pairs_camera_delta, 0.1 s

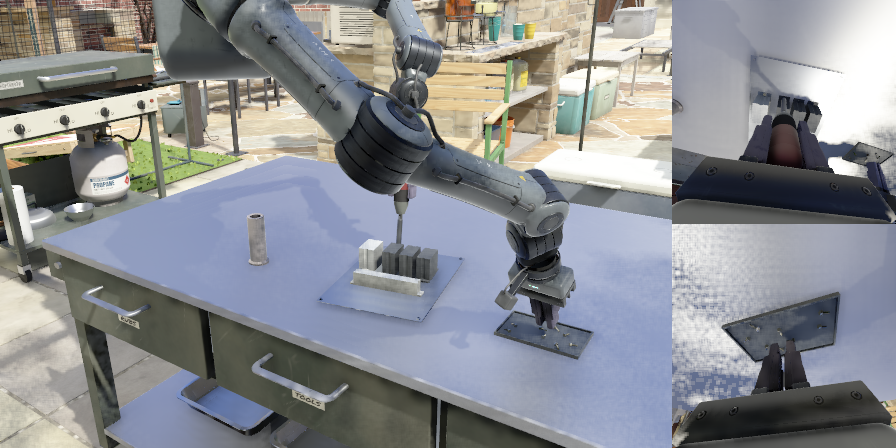R 371 164 1111, 30 73 62, -75 -22 63, 9. L 144 -71 1376, -4 97 23, 90 13 -41, 34. Base. Camera 601, -3 -93 -36

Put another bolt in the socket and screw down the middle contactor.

R: position x=+0 y=+0 z=+0 grip=+1 | L: position x=+1 y=+2 z=+0 grip=-24 | base forward=+0 left=+0 turn_left=+0.0
